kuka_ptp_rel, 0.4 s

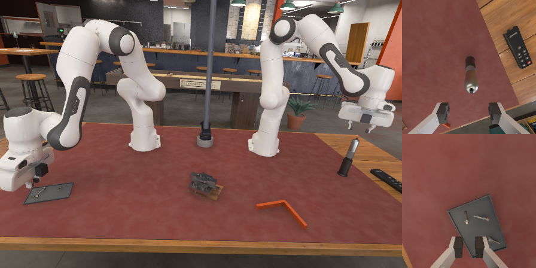R joints -10 27 -22 129 9 23 57, 514 -672 73, -2 -11 -99, -100 9 1, 17. L joints -52 -18 -6 150 -3 48 94, 273 708 257, -1 0 -100, 50 87 0, 55. Camera 1167 -93 597, -91 5 -41, 3 100 6

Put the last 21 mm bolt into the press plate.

R: PTP_REL {A1 -1.72, A2 2.87, A3 1.34, A4 -1.50, A5 1.38, A6 -1.40, A7 -1.40}
